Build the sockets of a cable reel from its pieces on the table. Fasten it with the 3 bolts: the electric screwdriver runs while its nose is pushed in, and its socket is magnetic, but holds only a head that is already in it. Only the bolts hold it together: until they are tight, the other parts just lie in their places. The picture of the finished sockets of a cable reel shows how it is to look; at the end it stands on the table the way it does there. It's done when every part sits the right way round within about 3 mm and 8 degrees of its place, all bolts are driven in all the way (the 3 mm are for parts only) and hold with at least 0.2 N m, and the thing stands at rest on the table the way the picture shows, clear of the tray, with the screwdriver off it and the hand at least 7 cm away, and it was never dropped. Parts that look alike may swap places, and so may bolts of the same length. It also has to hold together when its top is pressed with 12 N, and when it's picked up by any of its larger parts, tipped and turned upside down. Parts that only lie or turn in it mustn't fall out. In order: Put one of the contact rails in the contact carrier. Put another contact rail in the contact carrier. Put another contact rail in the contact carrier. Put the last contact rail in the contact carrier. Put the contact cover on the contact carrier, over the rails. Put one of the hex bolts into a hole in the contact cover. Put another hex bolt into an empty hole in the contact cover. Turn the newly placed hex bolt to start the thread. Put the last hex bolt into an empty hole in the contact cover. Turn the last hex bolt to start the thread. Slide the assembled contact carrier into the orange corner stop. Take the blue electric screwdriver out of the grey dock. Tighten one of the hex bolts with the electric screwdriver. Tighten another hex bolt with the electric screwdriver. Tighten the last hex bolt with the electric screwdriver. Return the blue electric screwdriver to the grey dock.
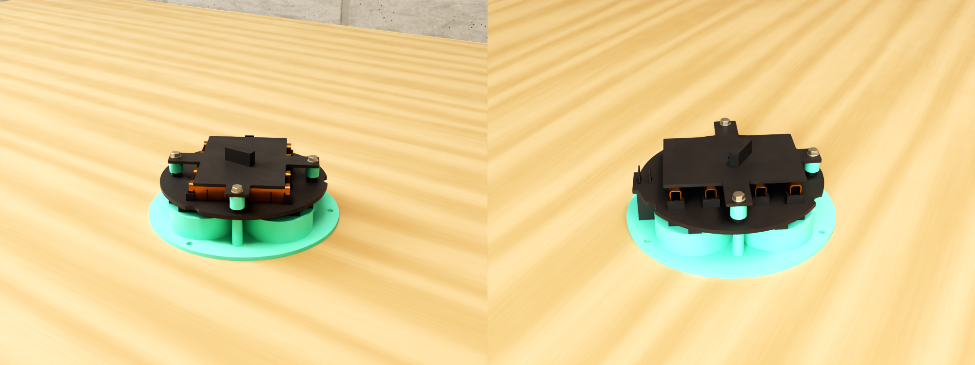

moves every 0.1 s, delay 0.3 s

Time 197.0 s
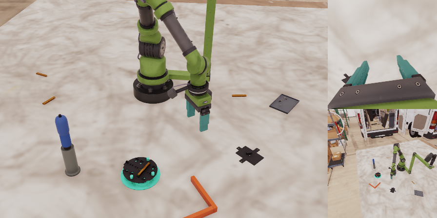C536 R529685479504600501454501589079e481575513

R531500537501479499500
R531500538501479499500
R531500538501479499500
R531500537501479499500
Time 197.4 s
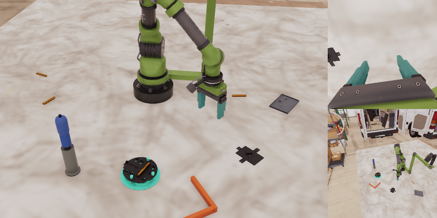C536 R542685495505600504429501571079e485575513

R531500537501479500500
R531500537502480500500
R531500538502480499500
R531500537501479499500
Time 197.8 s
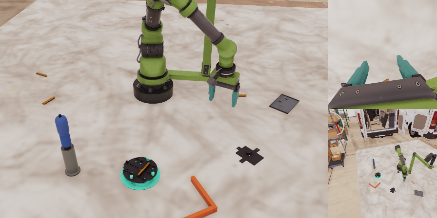C536 R554685509504600506413501549079e493577511

R531501536501480499500
R527505532501482500500
R520514523501487500500
R512520513501492499500
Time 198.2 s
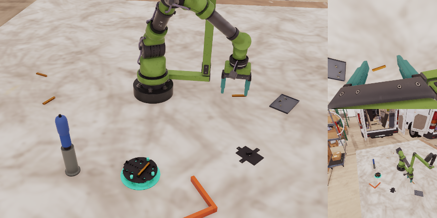C536 R569685527501600509401500516079e506581507

R506519506
R502513502
R500506501500500500500
hold
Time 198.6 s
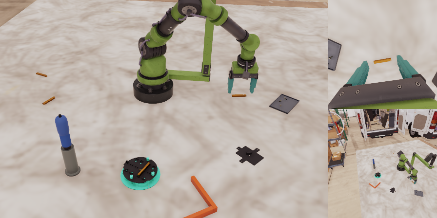C536 R577691536500599510400500499079e518587506

hold
R500500499
hold
hold
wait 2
